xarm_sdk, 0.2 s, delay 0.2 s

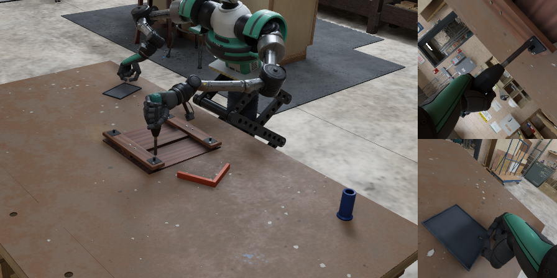R 453 -234 776, 18 14 -97, 55 -84 -1, 0, tips 18 36 106, 18 58 108, 7 43 74, -10 40 66, -21 39 60. L 808 431 948, 69 72 -9, -69 70 19, 0, tips 37 -65 101, 20 -36 71, 5 -34 71, -9 -29 68, -21 -28 67. Base. Camera 1723 1672 1714, -60 -65 -47, -75 66 5
right.set_servo_cartesian([453.1, -234.2, 775.9, -179.1, -13.3, 33.2])
right.set_gripper_position(0)
right.move_thumb(17.6, 36.1, 106.0)
right.move_index(18.3, 58.2, 108.0)
right.move_middle(6.6, 42.9, 73.5)
right.move_ring(-9.7, 40.0, 66.1)
right.move_little(-21.4, 38.8, 59.8)
left.set_servo_cartesian([808.0, 430.9, 947.9, 115.4, 77.8, 160.9])
left.set_gripper_position(0)
left.move_thumb(36.6, -65.4, 101.4)
left.move_index(19.7, -35.7, 71.0)
left.move_middle(5.5, -34.1, 70.9)
left.move_ring(-8.8, -29.2, 67.9)
left.move_little(-20.6, -28.1, 66.8)
base.move(0.0, 0.0, 0.0)

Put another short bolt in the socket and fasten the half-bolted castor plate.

right.set_servo_cartesian([452.8, -234.4, 776.2, -179.2, -13.4, 33.2])
right.set_gripper_position(4)
right.move_thumb(17.7, 36.2, 106.0)
right.move_index(18.1, 58.0, 107.8)
right.move_middle(6.6, 43.0, 73.0)
right.move_ring(-9.7, 40.0, 66.2)
right.move_little(-21.5, 38.7, 59.2)
left.set_servo_cartesian([808.2, 430.0, 946.2, 117.3, 77.7, 162.6])
left.move_thumb(33.8, -70.2, 98.8)
left.move_index(21.4, -43.7, 52.2)
left.move_middle(5.3, -45.0, 55.9)
left.move_ring(-10.0, -39.7, 50.6)
left.move_little(-22.2, -41.0, 46.8)
